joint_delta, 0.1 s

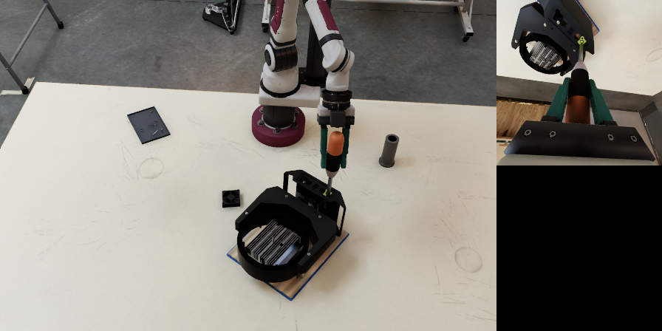R joints -25 4 112 -26 45 17, 398 144 277, 46 4 -89, -9 100 0, 35. Camera 1338 30 1267, -68 -6 -73, -9 100 0

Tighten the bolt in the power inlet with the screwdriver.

R500507506501490508490
